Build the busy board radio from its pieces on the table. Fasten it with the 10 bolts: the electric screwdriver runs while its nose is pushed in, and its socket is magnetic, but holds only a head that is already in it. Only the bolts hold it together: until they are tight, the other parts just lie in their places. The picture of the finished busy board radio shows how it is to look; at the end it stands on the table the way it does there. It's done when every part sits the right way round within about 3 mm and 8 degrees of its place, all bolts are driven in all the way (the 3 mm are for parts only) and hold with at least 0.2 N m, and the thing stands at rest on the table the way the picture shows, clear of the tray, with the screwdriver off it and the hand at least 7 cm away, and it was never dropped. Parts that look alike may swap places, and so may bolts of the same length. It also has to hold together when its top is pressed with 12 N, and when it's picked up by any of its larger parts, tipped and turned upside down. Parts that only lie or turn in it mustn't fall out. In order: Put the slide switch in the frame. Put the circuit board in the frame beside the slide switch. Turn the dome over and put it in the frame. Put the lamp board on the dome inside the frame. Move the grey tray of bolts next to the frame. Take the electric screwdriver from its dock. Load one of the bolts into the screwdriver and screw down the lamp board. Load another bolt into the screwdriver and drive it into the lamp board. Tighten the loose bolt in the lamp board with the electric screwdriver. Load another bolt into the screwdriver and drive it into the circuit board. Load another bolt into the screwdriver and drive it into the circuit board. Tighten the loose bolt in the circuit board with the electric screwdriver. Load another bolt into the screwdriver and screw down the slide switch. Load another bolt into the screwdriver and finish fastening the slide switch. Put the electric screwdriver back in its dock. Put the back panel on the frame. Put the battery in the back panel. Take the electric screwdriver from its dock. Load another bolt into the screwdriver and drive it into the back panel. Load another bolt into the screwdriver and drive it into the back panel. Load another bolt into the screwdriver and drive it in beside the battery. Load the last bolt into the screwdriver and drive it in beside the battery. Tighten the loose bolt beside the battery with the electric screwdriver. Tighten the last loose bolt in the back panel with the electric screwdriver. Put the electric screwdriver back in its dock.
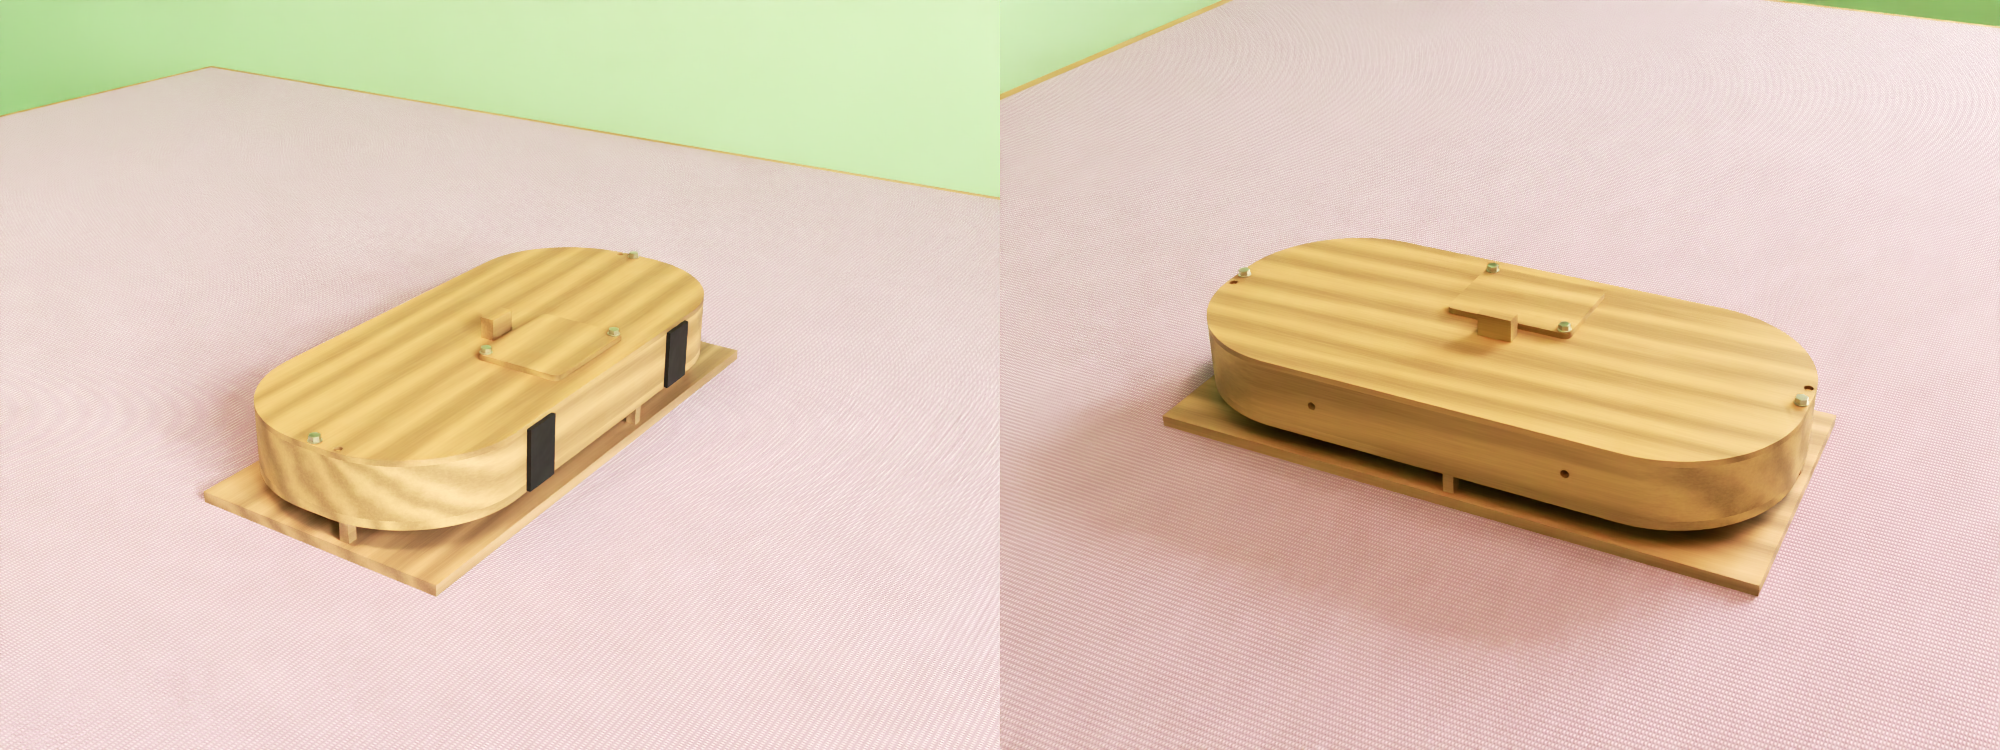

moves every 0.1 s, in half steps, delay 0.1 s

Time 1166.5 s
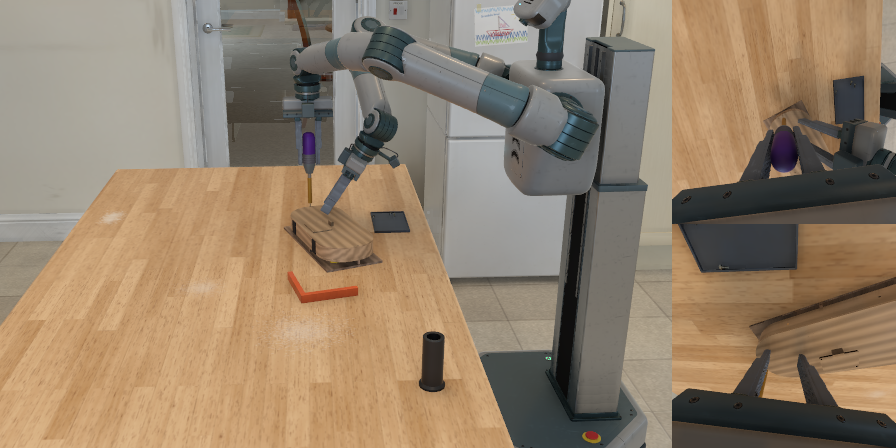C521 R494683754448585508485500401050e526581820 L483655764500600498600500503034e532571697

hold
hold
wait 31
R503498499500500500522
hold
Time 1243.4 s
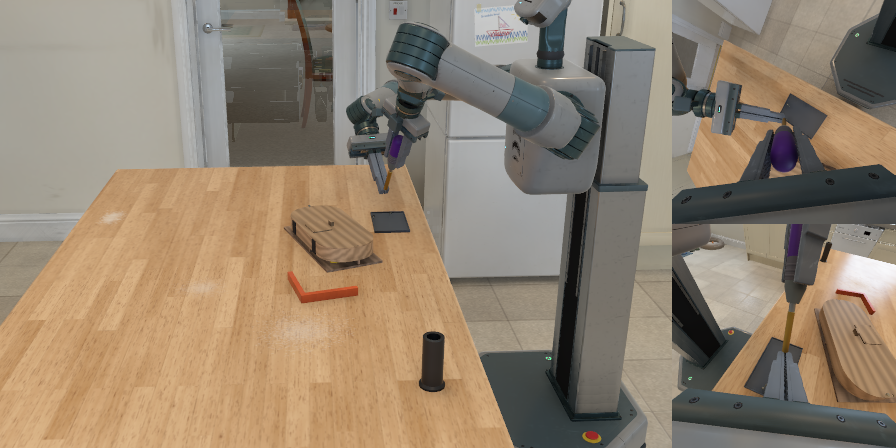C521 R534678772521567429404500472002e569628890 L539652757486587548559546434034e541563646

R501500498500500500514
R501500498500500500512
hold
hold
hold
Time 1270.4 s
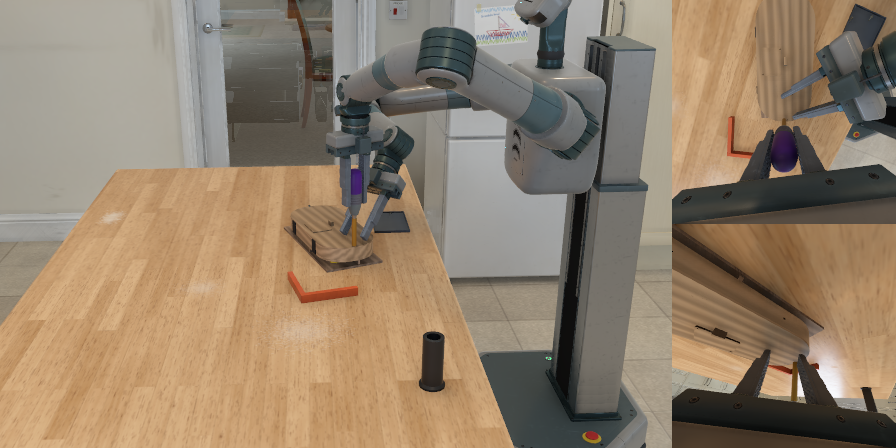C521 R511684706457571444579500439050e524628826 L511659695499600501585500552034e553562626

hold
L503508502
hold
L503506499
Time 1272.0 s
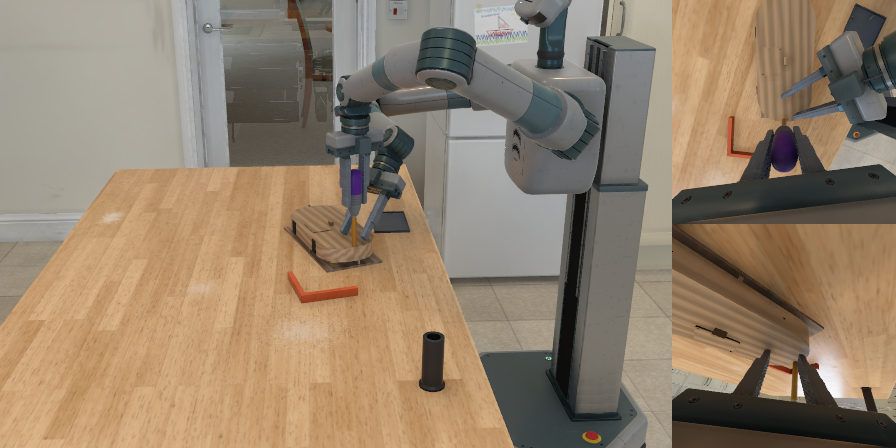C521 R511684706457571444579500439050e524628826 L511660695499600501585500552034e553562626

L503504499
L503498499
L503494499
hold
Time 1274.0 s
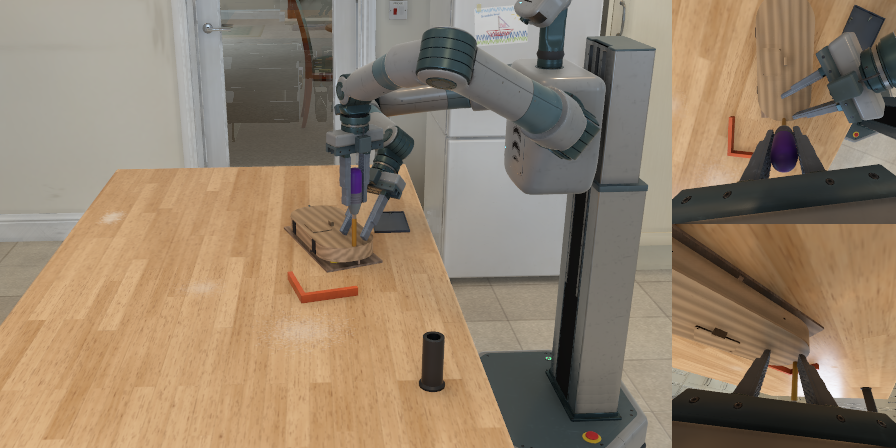C521 R511684706457571444579500439050e524628826 L511659695499600501585500552034e553562626

hold
hold
hold
hold
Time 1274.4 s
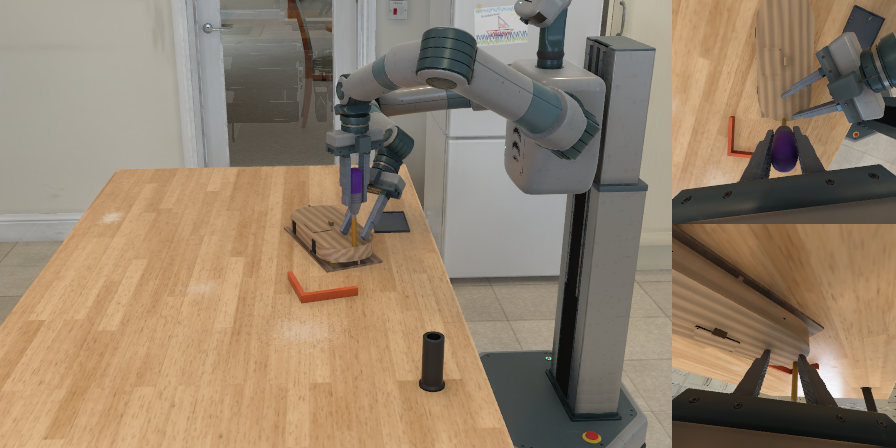C521 R511684706457571444579500439050e524628826 L511659695499600501585500552034e553562626

hold
hold
hold
hold
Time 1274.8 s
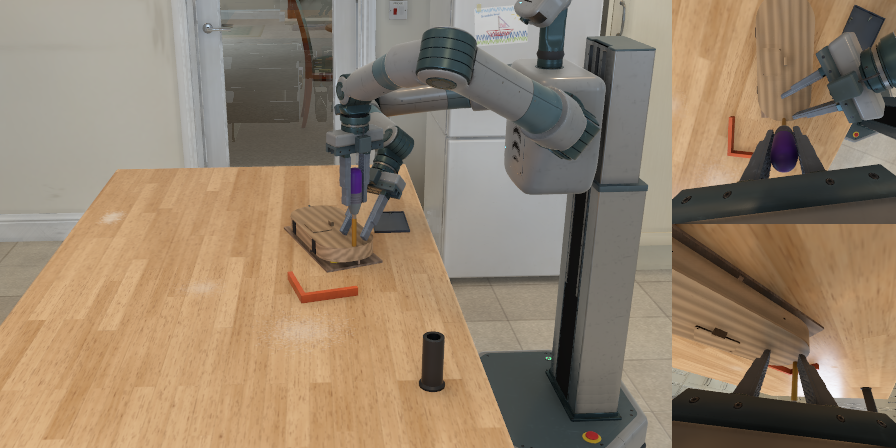C521 R511684706457571444579500439050e524628826 L511659695499600501585500552034e553562626

hold
hold
hold
hold
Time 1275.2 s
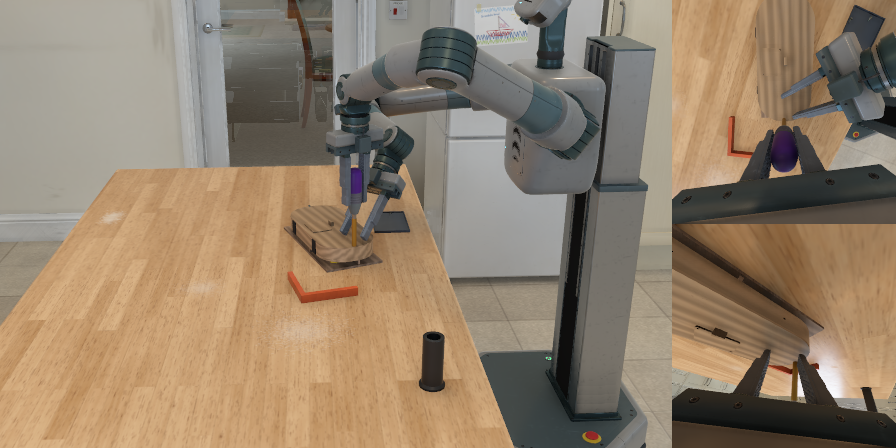C521 R511684706457571444579500439050e524628826 L511659695499600501585500552034e553562626

hold
hold
hold
hold
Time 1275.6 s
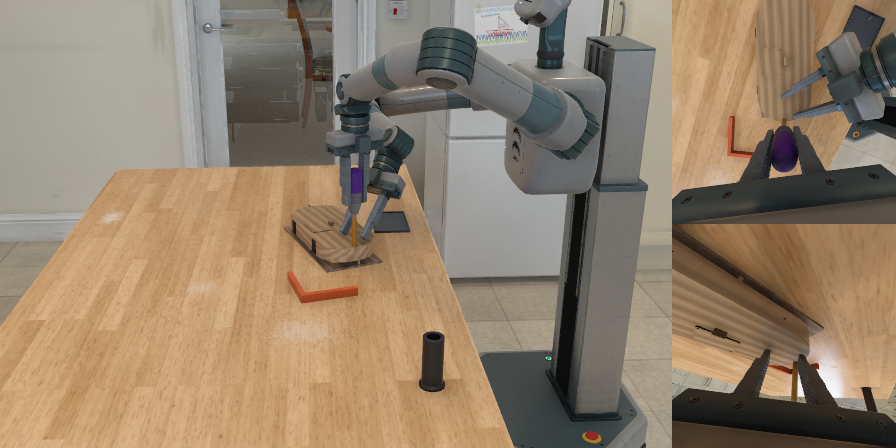C521 R511684706457571444579500439050e524628826 L511659695499600501585500552034e553562626

hold
hold
hold
hold
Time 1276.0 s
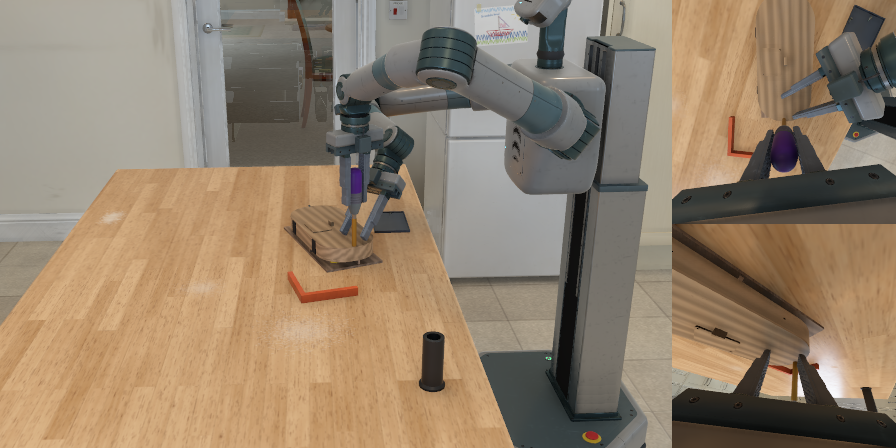C521 R511684706457571444579500439050e524628826 L511659695499600501585500552034e553562626

hold
hold
hold
hold
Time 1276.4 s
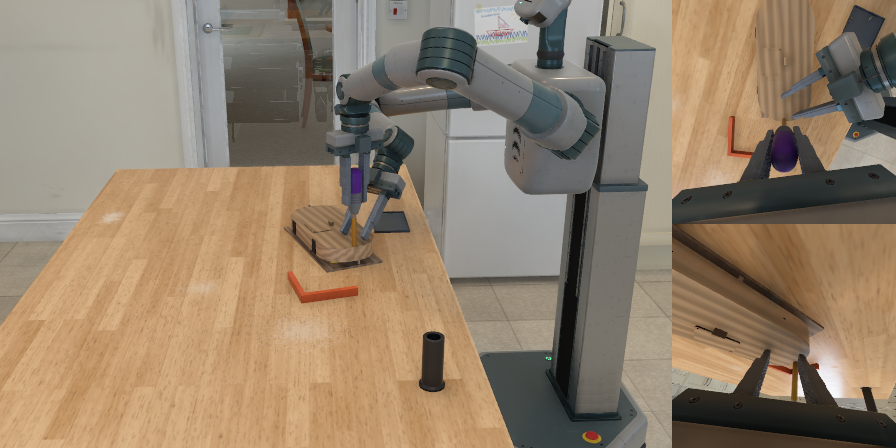C521 R511684706457571444579500439050e524628826 L511659695499600501585500552034e553562626

hold
hold
hold
hold
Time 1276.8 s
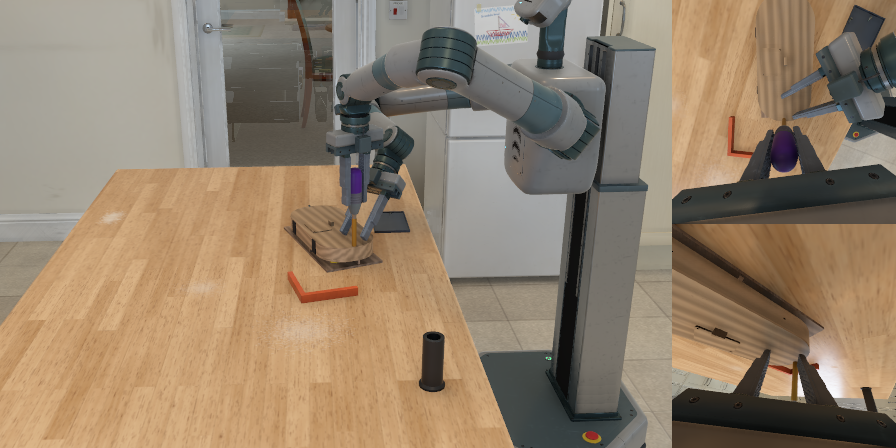C521 R511684706457571444579500439050e524628826 L511659695499600501585500552034e553562626

hold
hold
hold
hold
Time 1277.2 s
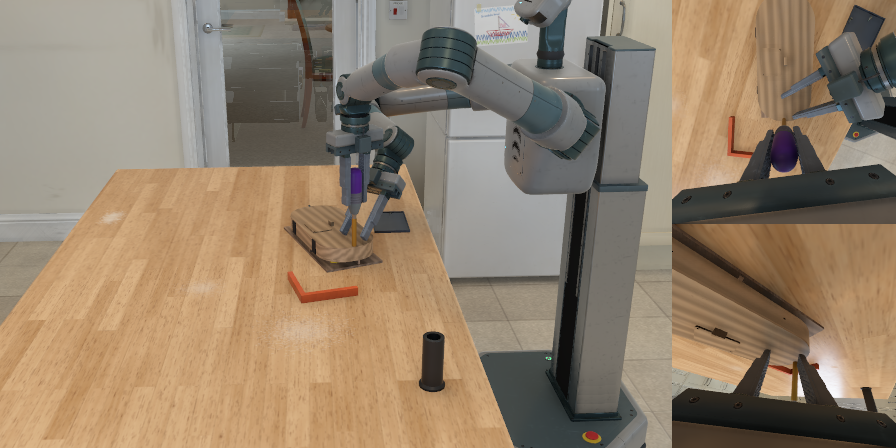C521 R511684706457571444579500439050e524628826 L511659695499600501585500552034e553562626

L503498502
L503494502
L503486502
L504476500e503488506
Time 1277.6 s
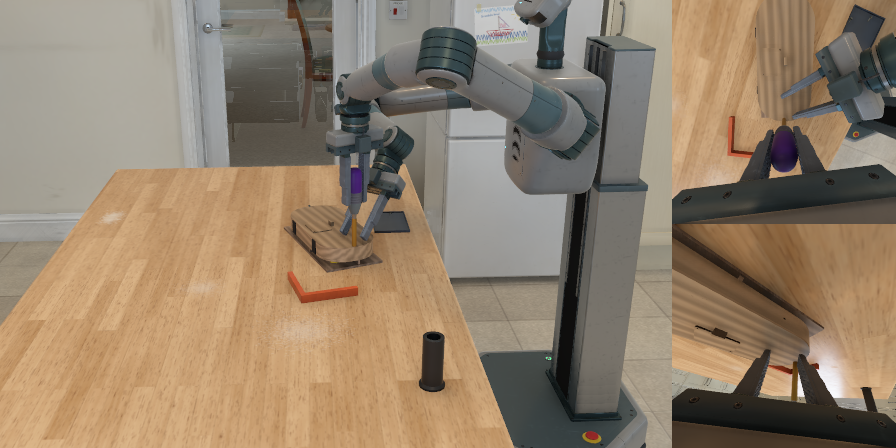C521 R511684706457571444579500439050e524628826 L511659695499600501585500552034e553562626

R503490502 L503460499
R506482506 L502446501
R510466510 L501442503
R513452517 L501440503
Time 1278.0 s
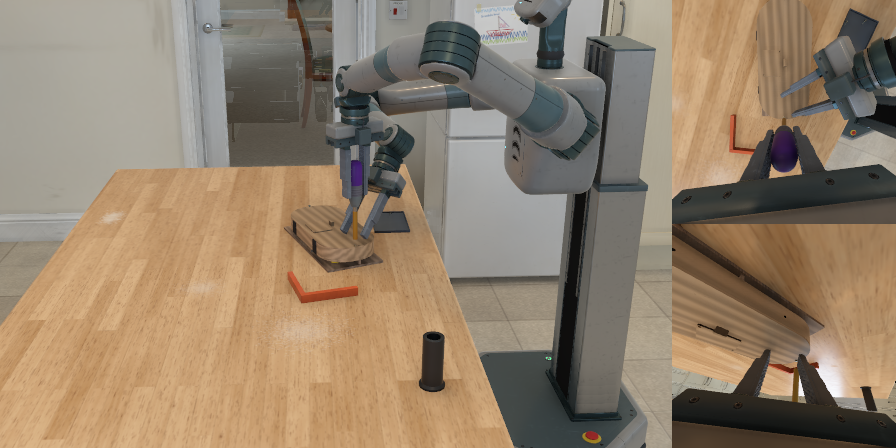C521 R511682706457571444579500439050e524628827 L511653695500600501586499552034e554560626

R521438528 L501446503
R529432542503498499497 L503458499
R538442563509496496507 L503472499
R544458580516494493493
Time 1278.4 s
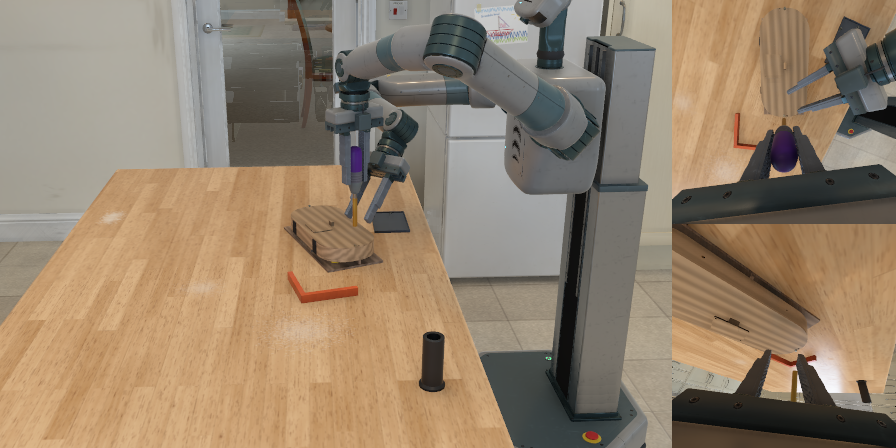C521 R514673711457571444579500439047e524621830 L511645695500600501586499552034e557557626

R548484601525490489500
R548510617531486486493
R548528629538484482500
R549536636543482481492
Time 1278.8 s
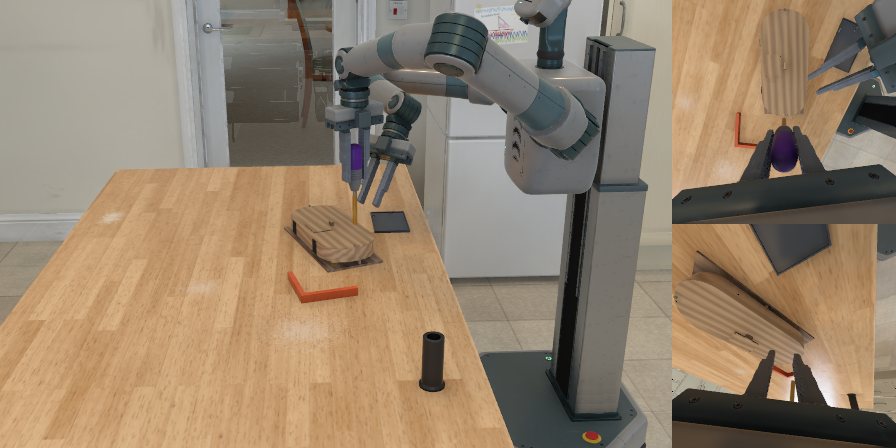C521 R521671727464580452583504444033e527610840 L511644695500600501585499552034e557556626

R550538639544482479500e535444564
R549538641545480477493
R550538642543480476500
R550540642543480474493
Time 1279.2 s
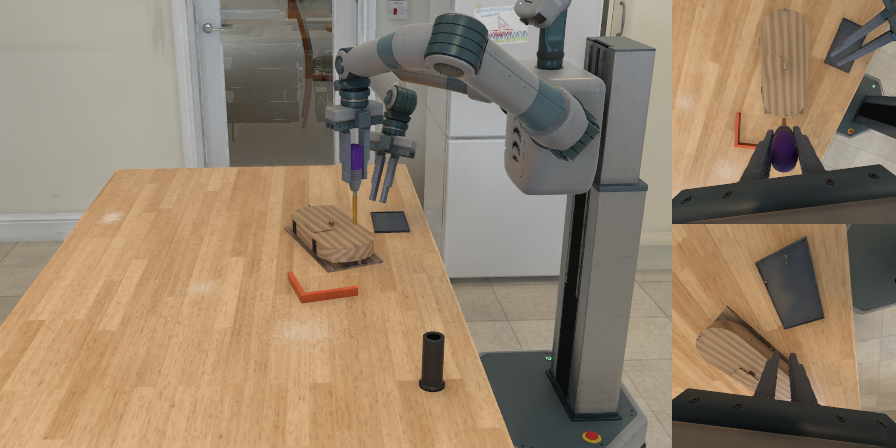C521 R529677750478593470589506454018e533602852 L511644695500600501585499552034e557556626

R549542636540480474500
R546544625537480475500e526494540
R537546604531484481500
R526550579525488484500
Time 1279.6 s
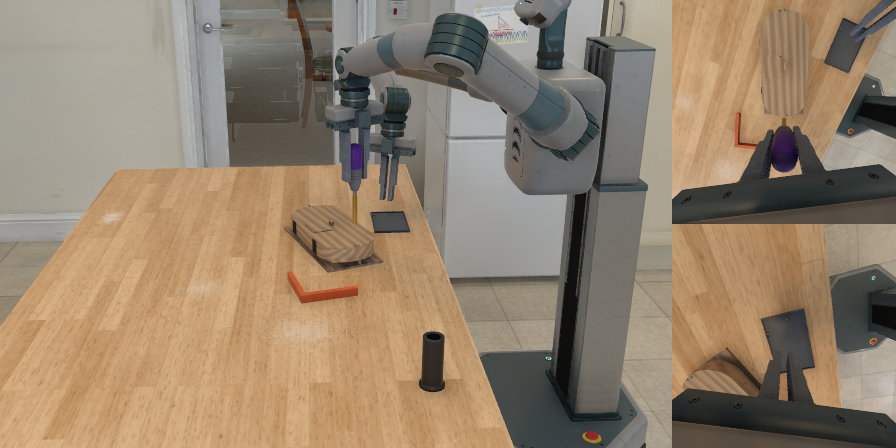C521 R536684771493599489594502466011e539599861 L511644695500600501585500552034e557556626

R517552551517492491500
R511550529510496494503
R506544513
R503532502503500499496
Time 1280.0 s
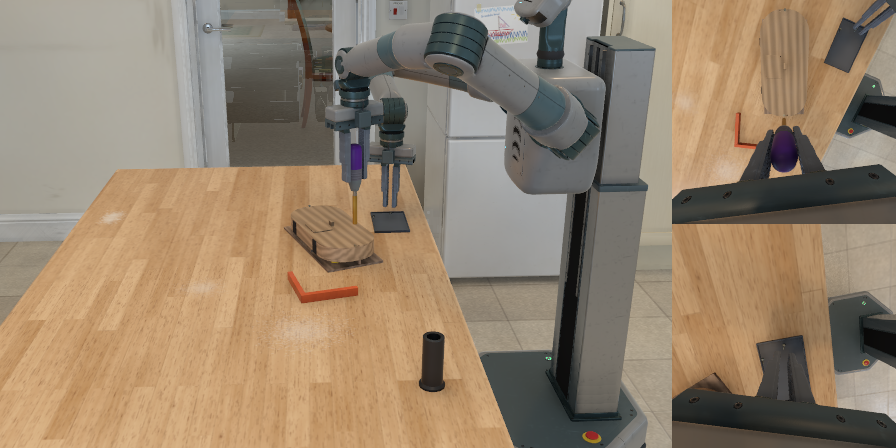C521 R539692779499600497595500470014e540602863 L511644695500600501585499552034e557556626

R503520499
hold
hold
hold
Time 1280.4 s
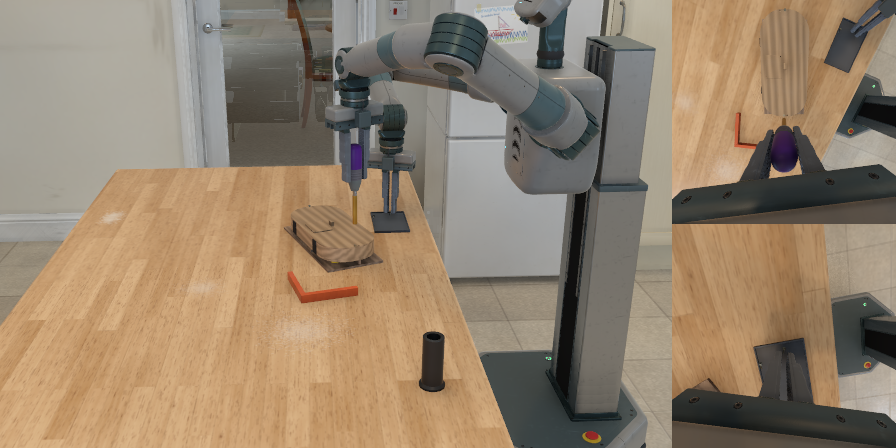C521 R539696780499600498595500470010e539605862 L511644695500600501585500552034e557556626

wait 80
R502500501
R501504503
R499506502498498499500
R499506502
R499504502
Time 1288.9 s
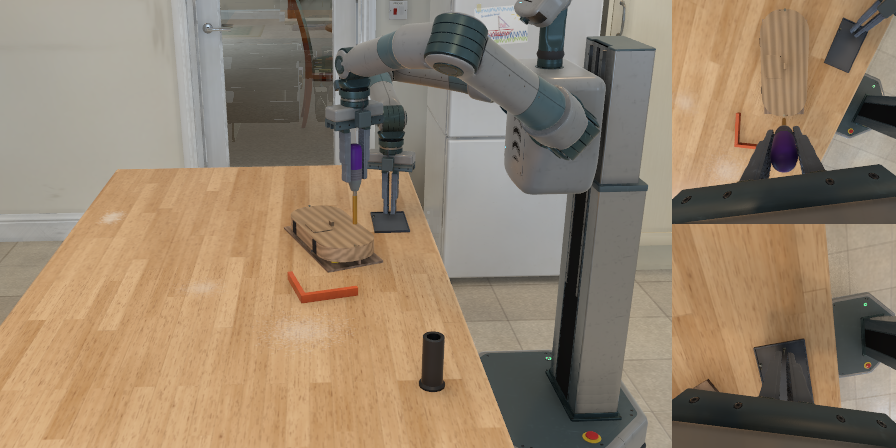C521 R539697780500600498595500470010e539606863 L511644695500600501585500552034e557556626

R502504501
R502504501
R502506501
R502506501
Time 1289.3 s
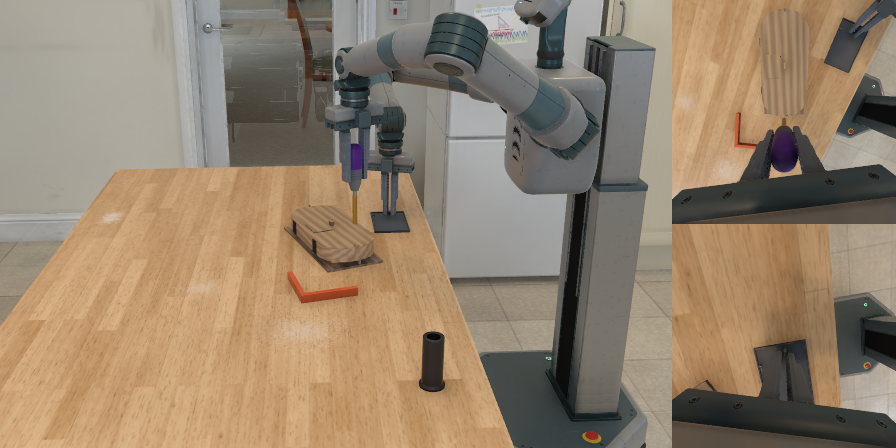C521 R539698780500600497596499471010e539606863 L511644695500600501585500552034e557556626

R502506501
R502506501
hold
R502498501
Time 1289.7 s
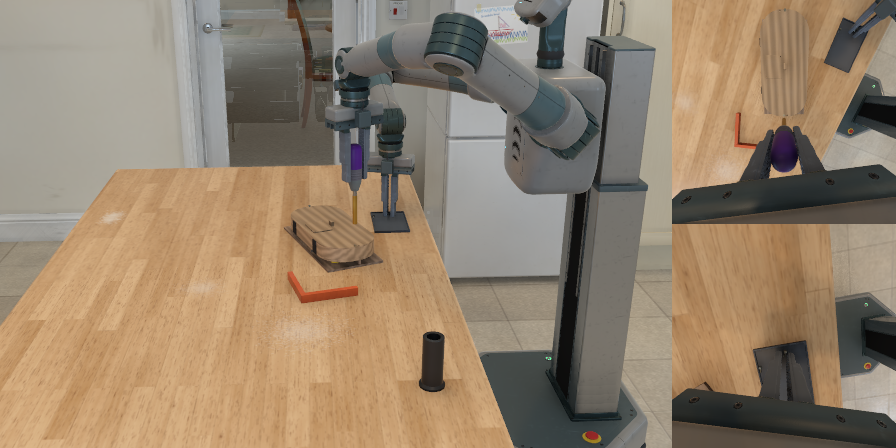C521 R539699780500600498596499471010e539607863 L511644695500600501585500552034e557556626

hold
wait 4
R501498498500500500497
hold
hold
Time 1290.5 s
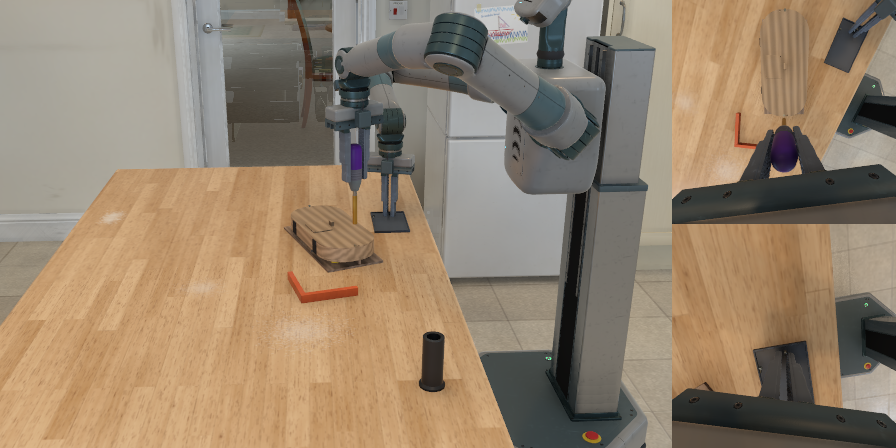C521 R539699780500600497596499471008e539607863 L511644695500600501585500552034e557556626

hold
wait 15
R503496499502500501503
R504490500
R505486499
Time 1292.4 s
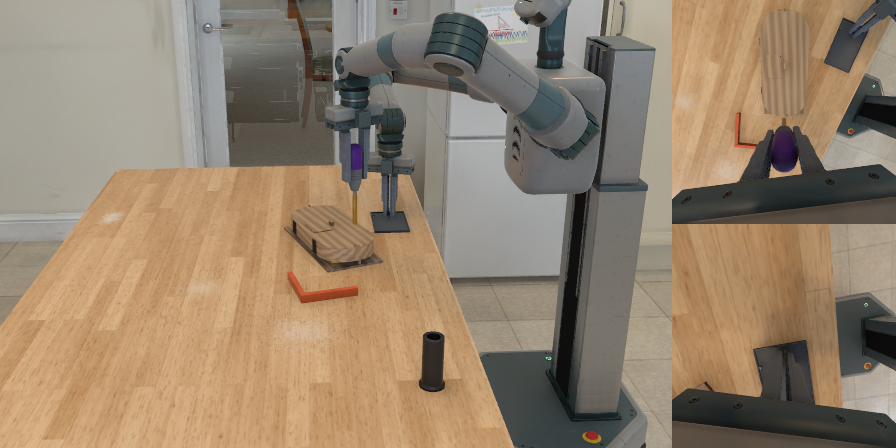C521 R539698780500600498596500471009e539607863 L511644695500600501585500552034e557556626

hold
R504494498499500502500
R503500499
R503504499
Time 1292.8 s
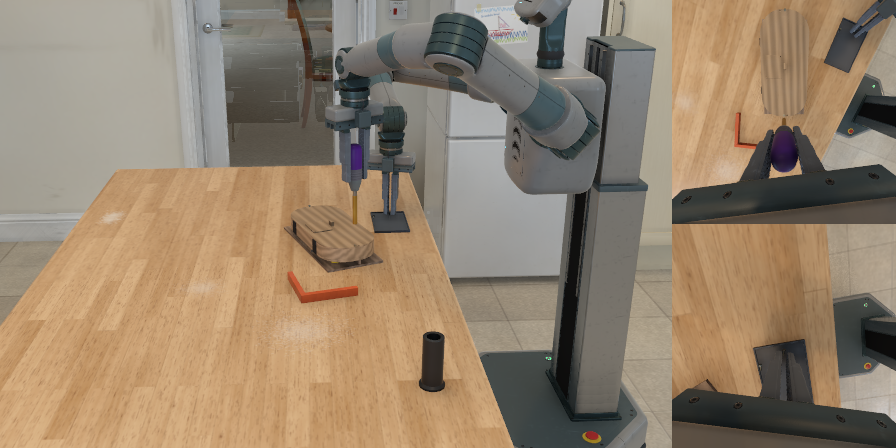C521 R539697780499600498596500471009e539606863 L511644695500600501585500552034e557556626

R502506501
R502506501
R502506501
R503506499
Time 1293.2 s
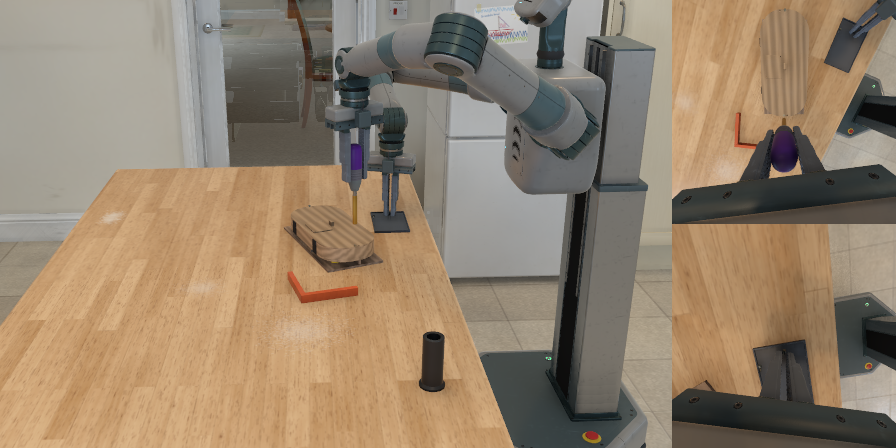C521 R539698780499600498596500471009e539607863 L511644695500600501585500552034e557556626

R503506499
R502504501
R502498501
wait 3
R503498499
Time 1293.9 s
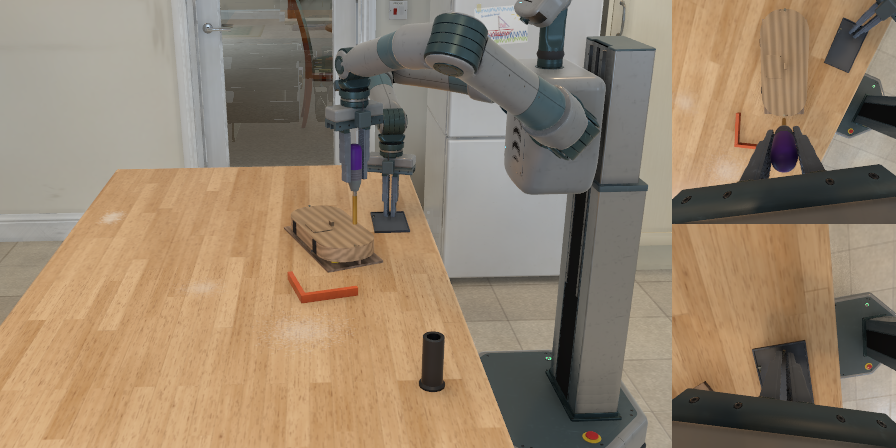C521 R539699780499600498596500471009e539608863 L511644695500600501585499552034e557556626

hold
hold
hold
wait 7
R502498501500500500497
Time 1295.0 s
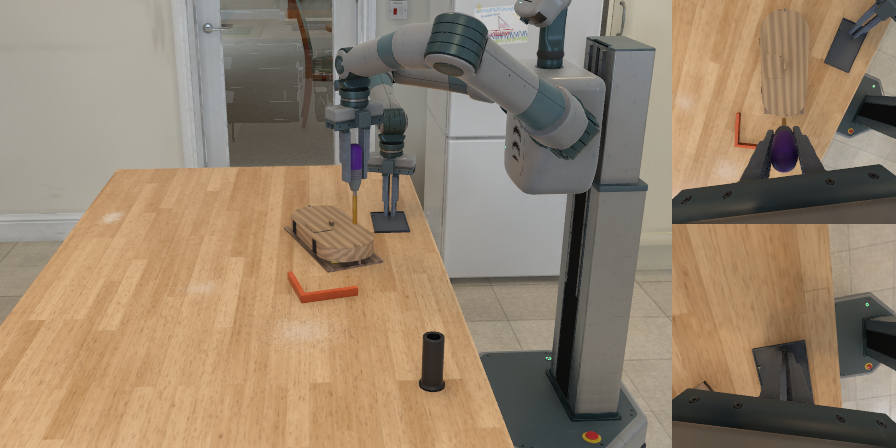C521 R539699780499600498596500471009e539608863 L511644695500600501585500552034e557556626

hold
R502498501500500500497
hold
hold
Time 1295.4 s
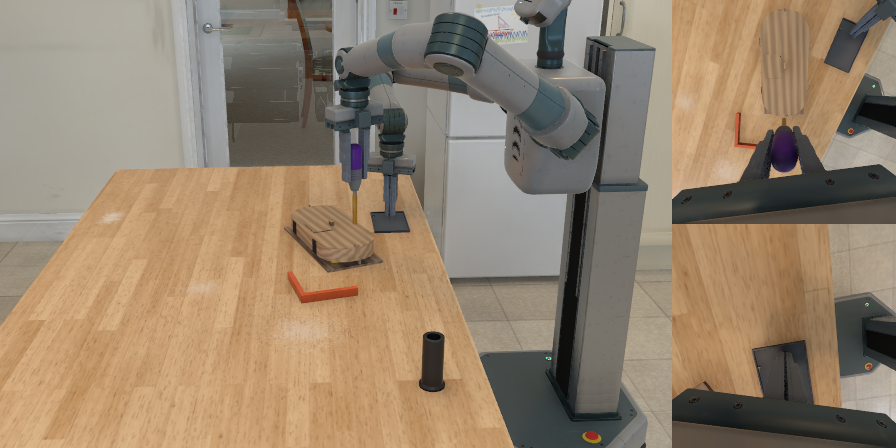C521 R539699780499600498596500471002e539608863 L511644695500600501585500552034e557556626

R500500500500500500507
hold
hold
hold
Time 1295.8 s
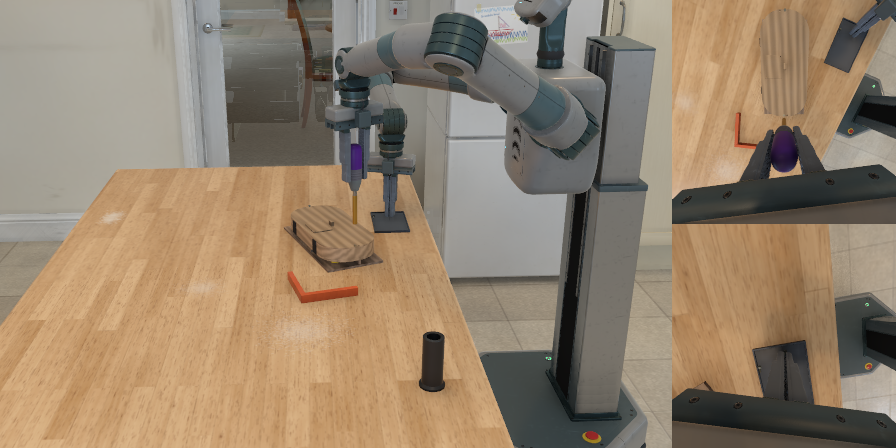C521 R539699780499600498596500471002e539608863 L511644695500600501585500552034e557556626

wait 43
R503498499500500500504 L503496499500500500504
R503494499
R503486499
R503474499500504500500
R503462499498510499500
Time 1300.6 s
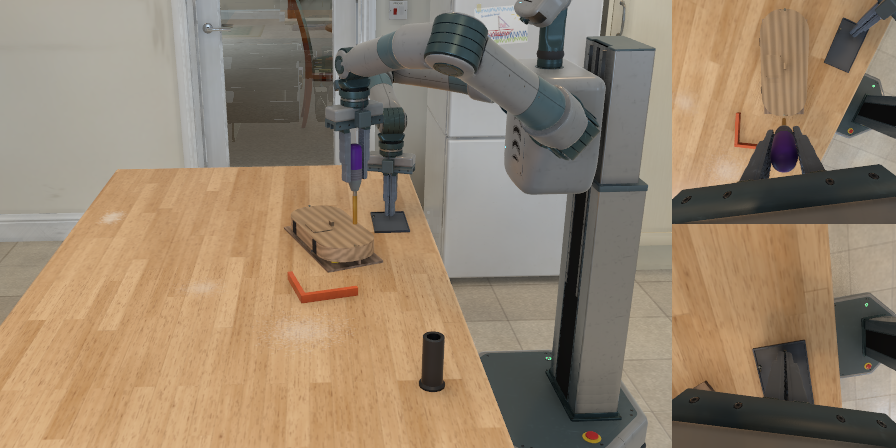C521 R539698780499600498596500471002e539607863 L511644695500600501585499552034e557556626

R502458497493524496500
R500458496487542490500
R498464492478566485500 L506496510502506501500
R497472489475586479500e544510555 L513492521505516503500
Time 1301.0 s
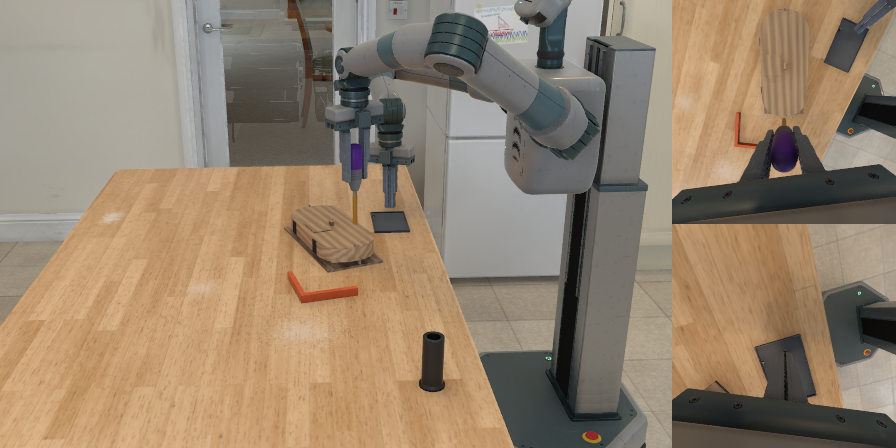C521 R539691779502600494590496456002e541605865 L511644695500600501586499552034e557556626

R496476486472600472500 L526490543510534506500e498506496
R495478485470608467500 L538486563515552511500
R496478484472610461500 L549482583522570515500
R496482486473610455500 L557482602524582518500
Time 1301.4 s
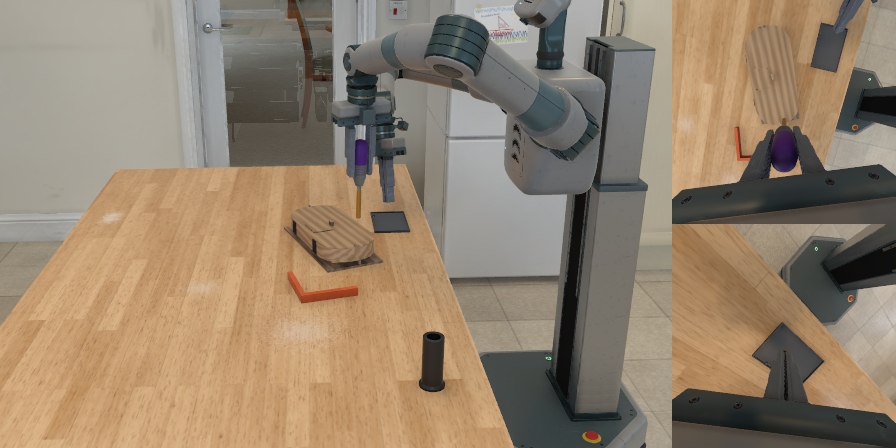C521 R538687777508596475551474418002e549606874 L515643702497600507594501533034e558557625

R496482486475608447500 L565480613526590524500e488520498
R494478487476606440500 L569476618525594528500
R494478487478602434500 L572474620525594533500
R492476486480598431500e539520532 L571472619526592535500e478516515
